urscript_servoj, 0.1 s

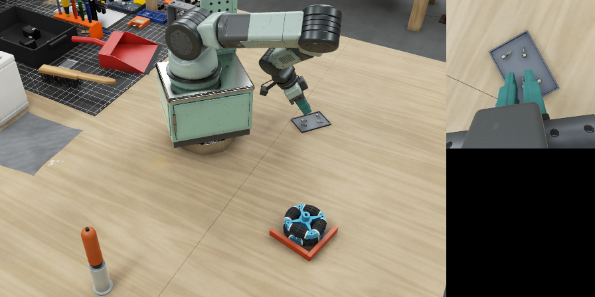R joints -46 71 45 144 -148 68 131, 19 341 58, 13 52 -85, 98 -21 3, 13. Camera 1254 -290 1082, -72 20 -66, 27 96 0
servoj([-0.8104, 1.2457, 0.7856, 2.5072, -2.5854, 1.1923, 2.2803])
rq_move(221)

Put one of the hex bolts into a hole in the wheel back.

servoj([-0.7937, 1.2717, 0.7762, 2.5195, -2.6389, 1.2144, 2.3049])
